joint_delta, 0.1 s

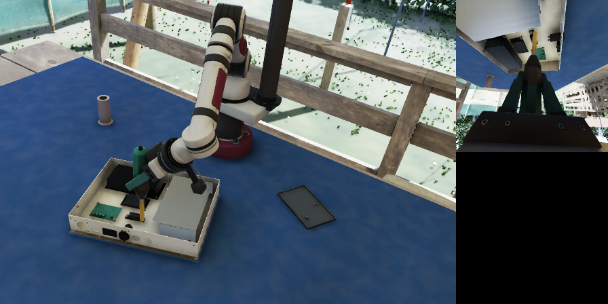R joints -24 46 82 -65 89 104, 441 31 148, 2 -66 -75, 100 3 0, 34. Camera 969 546 768, -71 -39 -58, -54 84 9

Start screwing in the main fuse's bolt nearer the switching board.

R500480509497511488466
